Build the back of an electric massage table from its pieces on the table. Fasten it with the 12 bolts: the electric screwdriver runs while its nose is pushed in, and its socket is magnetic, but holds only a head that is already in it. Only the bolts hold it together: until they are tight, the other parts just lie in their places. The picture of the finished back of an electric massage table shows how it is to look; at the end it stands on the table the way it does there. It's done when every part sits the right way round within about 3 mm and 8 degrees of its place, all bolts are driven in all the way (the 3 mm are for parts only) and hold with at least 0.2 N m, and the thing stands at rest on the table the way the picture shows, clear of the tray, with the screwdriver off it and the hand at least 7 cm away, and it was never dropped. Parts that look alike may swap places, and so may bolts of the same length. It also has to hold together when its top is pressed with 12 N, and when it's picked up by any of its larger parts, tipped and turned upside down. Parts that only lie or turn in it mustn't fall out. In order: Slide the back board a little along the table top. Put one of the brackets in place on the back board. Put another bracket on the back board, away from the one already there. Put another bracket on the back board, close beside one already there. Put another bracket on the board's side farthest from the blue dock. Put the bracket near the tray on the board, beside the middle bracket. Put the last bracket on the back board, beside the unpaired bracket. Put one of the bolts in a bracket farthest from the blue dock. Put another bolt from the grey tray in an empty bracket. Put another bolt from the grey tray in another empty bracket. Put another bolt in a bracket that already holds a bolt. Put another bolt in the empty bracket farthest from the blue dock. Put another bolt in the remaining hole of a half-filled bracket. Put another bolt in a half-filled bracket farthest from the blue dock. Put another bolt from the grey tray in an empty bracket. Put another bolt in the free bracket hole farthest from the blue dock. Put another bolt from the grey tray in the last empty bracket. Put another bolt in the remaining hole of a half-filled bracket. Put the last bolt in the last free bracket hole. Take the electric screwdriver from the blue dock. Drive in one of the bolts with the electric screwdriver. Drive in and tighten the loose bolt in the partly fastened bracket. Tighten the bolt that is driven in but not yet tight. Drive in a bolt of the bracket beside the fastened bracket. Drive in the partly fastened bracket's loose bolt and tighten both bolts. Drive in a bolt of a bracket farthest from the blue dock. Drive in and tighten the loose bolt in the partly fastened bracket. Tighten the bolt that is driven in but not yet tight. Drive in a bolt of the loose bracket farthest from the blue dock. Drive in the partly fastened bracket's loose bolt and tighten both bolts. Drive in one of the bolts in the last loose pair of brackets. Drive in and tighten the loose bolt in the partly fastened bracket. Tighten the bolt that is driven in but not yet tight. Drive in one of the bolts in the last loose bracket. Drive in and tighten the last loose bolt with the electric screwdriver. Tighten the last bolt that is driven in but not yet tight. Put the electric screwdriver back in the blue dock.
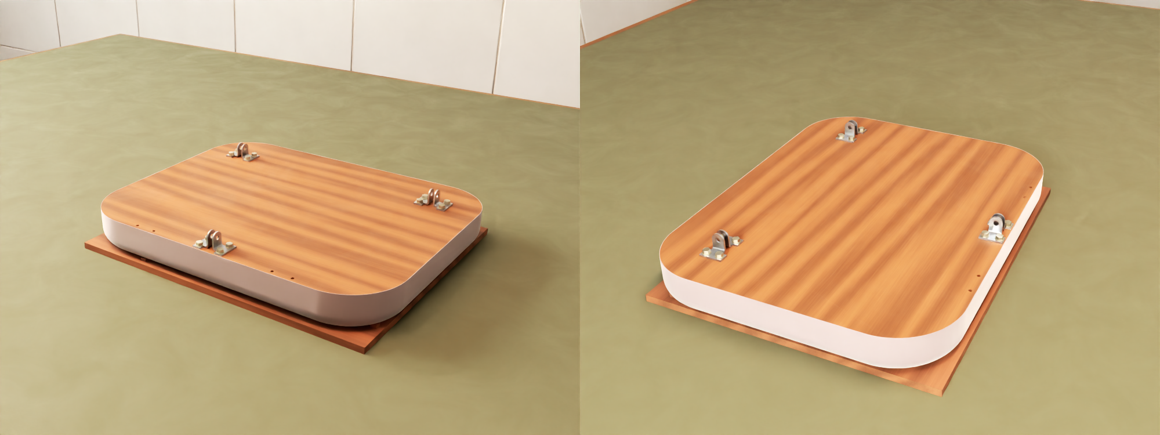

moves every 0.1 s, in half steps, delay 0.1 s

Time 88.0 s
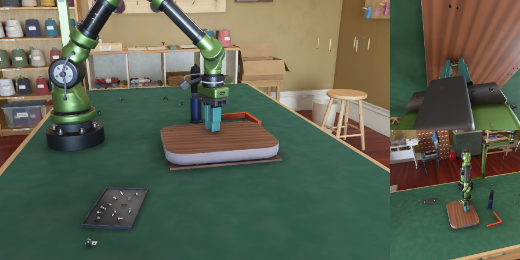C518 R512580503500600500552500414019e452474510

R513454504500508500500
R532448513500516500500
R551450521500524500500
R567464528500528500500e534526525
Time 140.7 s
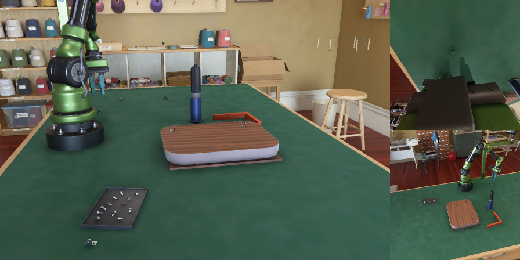C518 R406574589513597478587500550022e421470545

R506524487474458482500e517538559
R504530490484464485500e515536549
R501534493491470492500e516530536
R501532493496478496497
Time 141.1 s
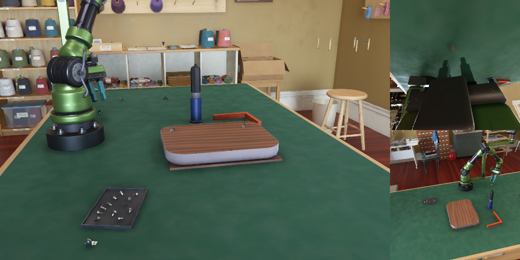C518 R407580587530591471570500571028e425478556

R500528494499486499500e508516518
R499520499
R500510500501498501500
R500502500501498501497
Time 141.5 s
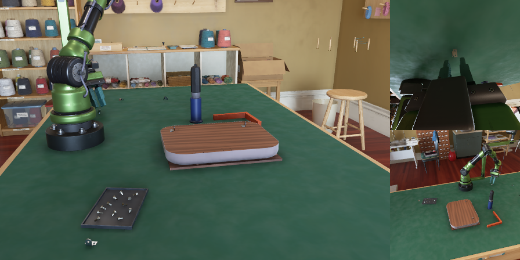C518 R407585586532591472565500576025e426480558

R500500500500500500500
hold
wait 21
R500502500
R500506500500502500500
